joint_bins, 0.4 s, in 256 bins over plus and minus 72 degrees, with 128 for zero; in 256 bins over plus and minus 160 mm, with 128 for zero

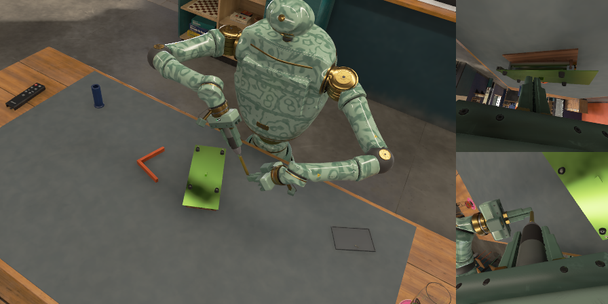R joints 100 30 -83 109 118 -75 103, 454 15 1020, 2 55 -84, -6 -83 -55, 33. L joints 72 52 -76 106 128 -64 140, 460 107 899, -6 -74 -67, 100 -9 1, 2. Torso joints 280. Base. Camera 1310 405 1930, -63 -30 -71, -51 85 9

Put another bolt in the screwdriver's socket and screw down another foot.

123 127 134 128 127 121 85 54 128 128 128 128 128 128 128 0 128 128 128 128
